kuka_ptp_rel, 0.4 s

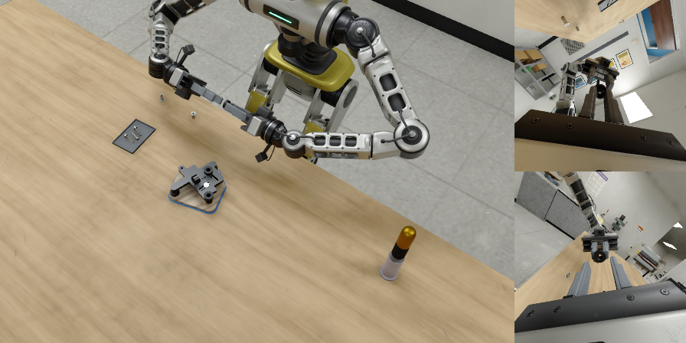R joints 18 50 -35 119 -47 47 -127, 346 -46 183, 0 100 0, 64 0 77, 36. L joints 56 58 -82 119 -9 30 -149, 345 14 183, 0 -100 -1, 76 0 65, 15. Torso joints 344. Base. Camera 1108 647 1228, -49 -34 -80, -60 80 2

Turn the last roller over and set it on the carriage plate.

R: PTP_REL {A1 3.04, A2 -3.28, A3 -4.22, A4 0.36, A5 -4.53, A6 -3.35, A7 3.33}
L: GRIP(8.5)
